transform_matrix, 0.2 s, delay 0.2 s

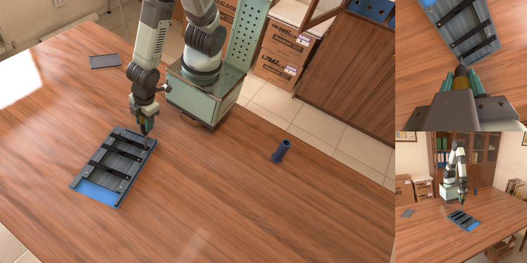R 320 -37 935, 0 0 -100, -13 -99 0, 36. Camera 781 397 1703, -56 -28 -78, -57 81 12
matrix: 0.992 -0.129 0.001 0.320 -0.129 -0.992 -0.004 -0.037 0.002 0.003 -1.000 0.935; gripper: 0.036

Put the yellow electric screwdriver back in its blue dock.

matrix: 0.992 -0.128 0.000 0.319 -0.128 -0.992 0.000 -0.037 0.000 0.000 -1.000 0.933; gripper: 0.000
